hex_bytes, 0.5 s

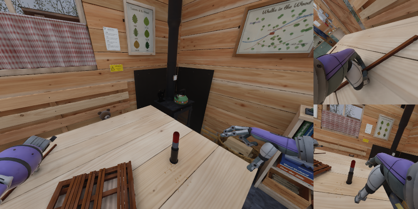R 281 299 267, -52 83 21, -35 -43 83, 96, tips 15 -12 123, 24 106 124, 6 106 125, -10 40 66. L -638 537 334, -7 100 -1, 99 7 11, 0, tips 18 -38 105, 19 -57 107, 7 -45 63, -10 -43 56. Base. Head 1 25. Camera 531, 0 42 91, 100 0 0

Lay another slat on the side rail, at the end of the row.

8A38988187897AD6C00007F783F80B7FD7C58108017C17FF80080080080A7F16CE800800800FFF800800800800800800800800800800800800800800800800800
